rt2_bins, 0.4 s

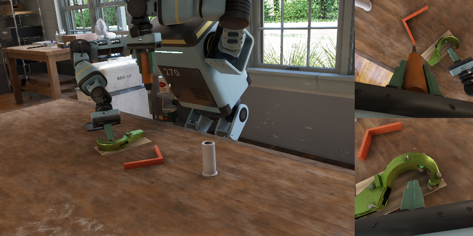R 536 13 789, 35 67 -65, 89 -47 0, 0. L 472 200 1063, 0 2 -100, 32 -95 -2, 32. Base. Camera 1262 1144 1264, -67 -68 -30, -70 71 -7

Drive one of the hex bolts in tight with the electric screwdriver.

0 128 128 128 128 128 128 255 125 57 117 127 127 153 255 128 128 128
